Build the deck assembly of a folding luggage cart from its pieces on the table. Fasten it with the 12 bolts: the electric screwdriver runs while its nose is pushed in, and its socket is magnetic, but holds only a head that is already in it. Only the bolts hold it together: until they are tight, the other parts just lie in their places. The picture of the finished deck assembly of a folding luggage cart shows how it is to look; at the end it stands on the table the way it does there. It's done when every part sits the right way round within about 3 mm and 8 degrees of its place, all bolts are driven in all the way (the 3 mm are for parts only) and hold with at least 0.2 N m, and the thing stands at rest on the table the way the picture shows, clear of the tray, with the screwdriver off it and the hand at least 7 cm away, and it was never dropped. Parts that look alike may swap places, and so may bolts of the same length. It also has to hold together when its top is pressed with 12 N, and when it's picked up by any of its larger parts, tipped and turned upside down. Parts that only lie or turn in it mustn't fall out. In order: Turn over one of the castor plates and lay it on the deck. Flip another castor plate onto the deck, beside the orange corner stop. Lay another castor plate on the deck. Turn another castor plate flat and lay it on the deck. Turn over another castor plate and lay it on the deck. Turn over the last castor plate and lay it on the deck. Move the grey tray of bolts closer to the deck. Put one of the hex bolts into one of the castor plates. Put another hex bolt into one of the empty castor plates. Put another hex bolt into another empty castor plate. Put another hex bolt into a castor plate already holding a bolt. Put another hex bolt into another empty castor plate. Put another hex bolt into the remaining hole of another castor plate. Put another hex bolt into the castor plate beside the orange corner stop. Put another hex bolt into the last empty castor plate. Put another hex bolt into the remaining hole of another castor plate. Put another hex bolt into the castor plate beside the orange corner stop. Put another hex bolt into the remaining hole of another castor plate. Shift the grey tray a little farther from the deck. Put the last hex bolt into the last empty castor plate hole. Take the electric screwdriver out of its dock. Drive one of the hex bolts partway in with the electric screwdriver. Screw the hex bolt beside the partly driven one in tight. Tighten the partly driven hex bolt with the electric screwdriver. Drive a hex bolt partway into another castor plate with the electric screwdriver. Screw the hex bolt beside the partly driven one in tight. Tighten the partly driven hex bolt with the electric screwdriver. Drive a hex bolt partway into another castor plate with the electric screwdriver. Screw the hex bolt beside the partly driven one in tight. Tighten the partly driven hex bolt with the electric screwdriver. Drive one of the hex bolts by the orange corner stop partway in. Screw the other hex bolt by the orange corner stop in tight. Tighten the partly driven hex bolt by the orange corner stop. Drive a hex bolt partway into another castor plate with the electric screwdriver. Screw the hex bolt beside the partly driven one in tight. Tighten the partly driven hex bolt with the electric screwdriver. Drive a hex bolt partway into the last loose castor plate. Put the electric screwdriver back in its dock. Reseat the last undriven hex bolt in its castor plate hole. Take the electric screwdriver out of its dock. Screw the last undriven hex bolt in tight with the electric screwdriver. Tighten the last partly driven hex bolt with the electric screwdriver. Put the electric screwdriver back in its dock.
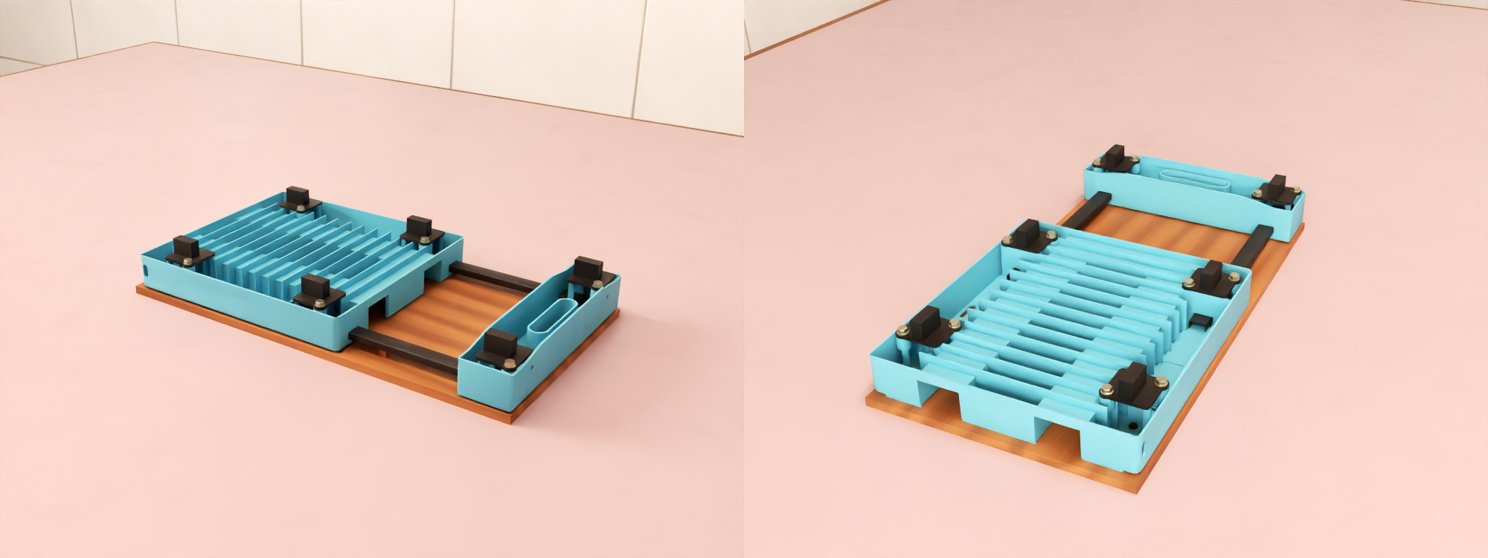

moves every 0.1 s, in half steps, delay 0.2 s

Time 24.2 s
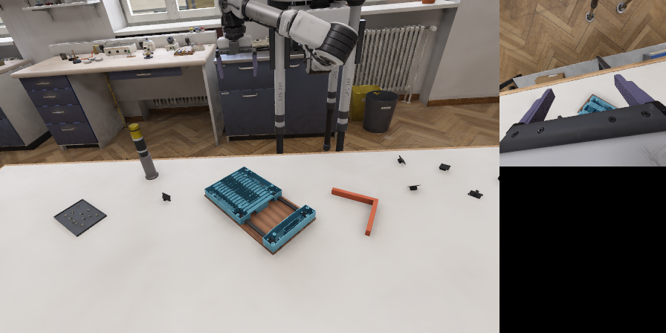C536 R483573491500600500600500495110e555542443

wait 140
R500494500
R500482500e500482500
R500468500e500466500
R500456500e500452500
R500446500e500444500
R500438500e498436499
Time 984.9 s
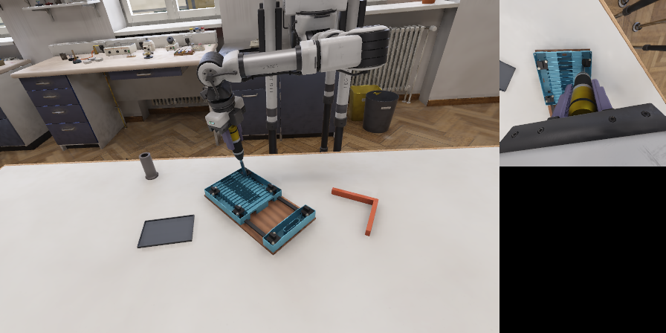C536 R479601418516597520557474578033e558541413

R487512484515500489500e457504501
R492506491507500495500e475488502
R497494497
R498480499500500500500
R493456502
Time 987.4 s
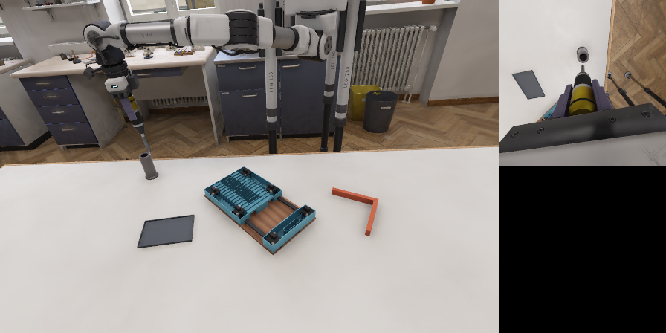C536 R398584443502600501483499599033e487531443

R503570497
R501556498
R500546500
R500534500
R502522501
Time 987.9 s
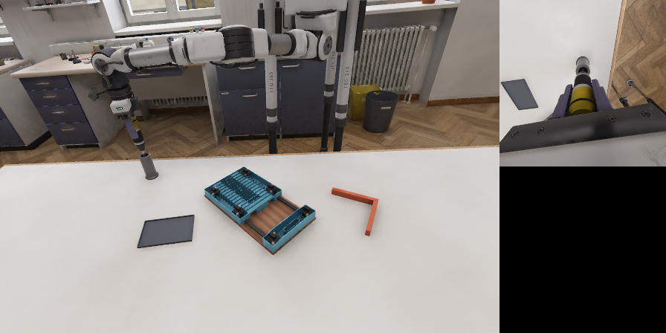C536 R397602443501600501482499598033e487539441

R502512501
R500508500
hold
R500502500
hold
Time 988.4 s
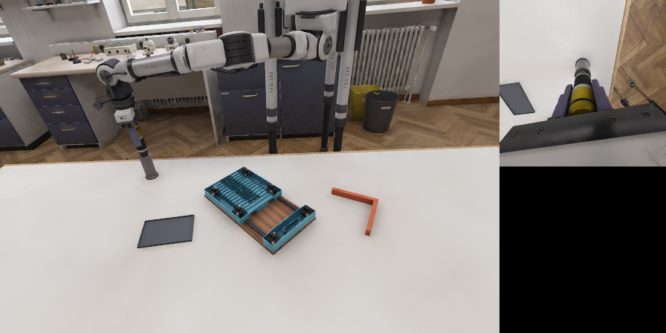C536 R397607443501600501482499598033e486541441

hold
hold
hold
hold
R501500498500500500525
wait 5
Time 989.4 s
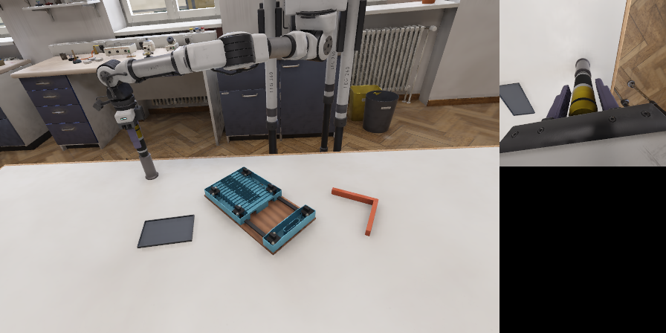C536 R397608443500600501482499598058e487541441

hold
R499494502
R499488502
R500474500
R500460500
R500444500
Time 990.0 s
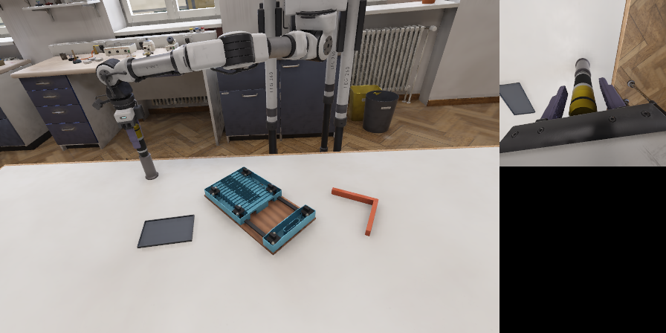C536 R397606443500600501482499598058e487540441

R499434502
R499432502
R499438502
R500454500
R501470498
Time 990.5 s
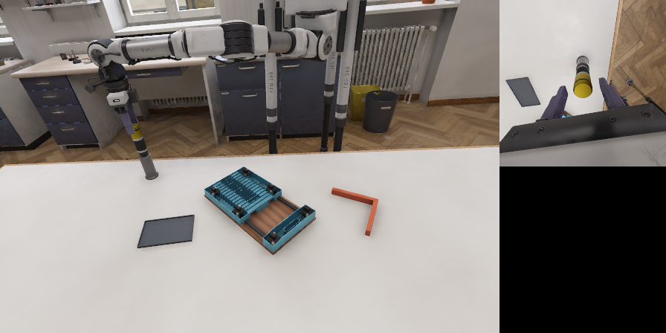C536 R396590443500600501482499598058e487532443

R498486499
R500494500
hold
hold
hold
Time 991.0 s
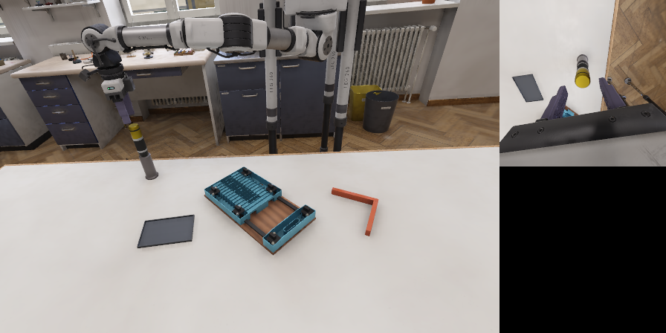C536 R396584443500600501482499598058e487531444

hold
hold
hold
hold
hold
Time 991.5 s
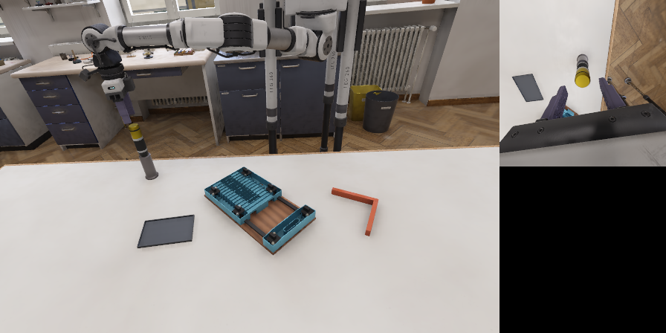C536 R397584443500600501482499598058e487531444

hold
hold
hold
hold
hold
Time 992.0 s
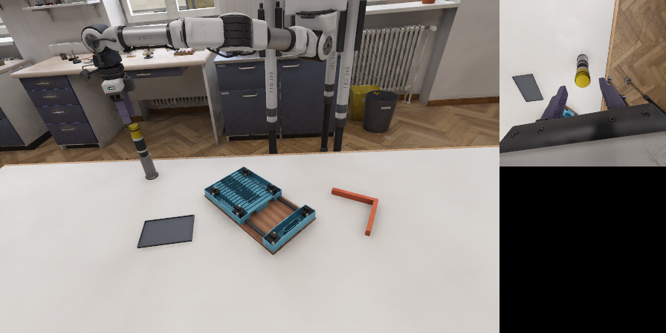C536 R397584443500600501482499598058e487531444

done
